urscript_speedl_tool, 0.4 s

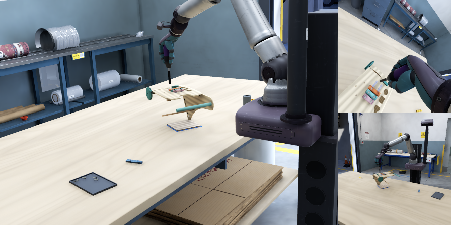R -27 323 1918, 1 100 1, -58 -1 81, 26, tips 15 25 124, 21 66 125, 4 66 125, -12 61 122, -28 62 109. Base. Camera 622, -2 28 96, 100 6 0

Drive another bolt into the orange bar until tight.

speedl(in_tool([-0.014, 0.024, 0.001, 0.00, 0.00, 0.00]), a=5)
rq_move(227)
set_thumb([0.000, 0.000, 0.000])
set_index([0.000, 0.000, 0.000])
set_middle([0.000, 0.000, 0.000])
set_ring([0.000, 0.000, 0.000])
set_little([0.000, 0.000, 0.000])
set_base([0.000, 0.000, 0.000])
